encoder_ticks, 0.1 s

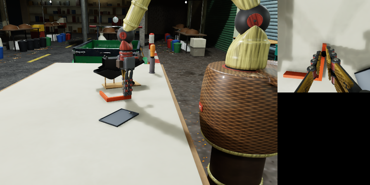R joints 14 25 35 93 0 27 -50, 552 -127 42, 0 0 -100, -59 81 0, 13. Torso joints 222. Base. Camera 461 969 400, 2 -95 -31, -100 -3 1
2206,2330,2449,3108,2049,2351,1481,13,222,0,0,2048

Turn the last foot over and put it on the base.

2206,2326,2447,3110,2049,2354,1481,8,222,0,0,2048
